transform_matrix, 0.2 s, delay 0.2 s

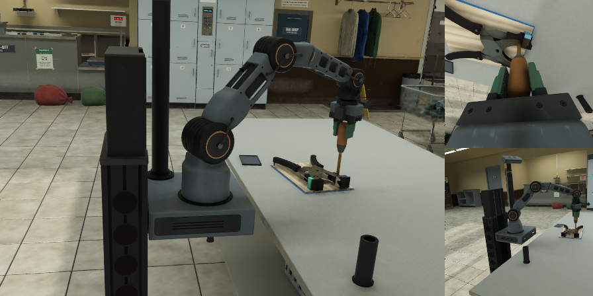R 564 194 198, 1 0 -100, 54 -84 0, 34. Base. Camera -151 -1150 567, 20 93 -29, 98 -20 5
matrix: 0.838 0.545 0.006 0.564 0.545 -0.839 0.001 0.194 0.005 0.003 -1.000 0.198; gripper: 0.034
base: 0.000 0.000 0.000

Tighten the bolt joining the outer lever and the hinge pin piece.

matrix: 0.839 0.544 0.004 0.564 0.544 -0.839 0.000 0.194 0.004 0.002 -1.000 0.193; gripper: 0.024
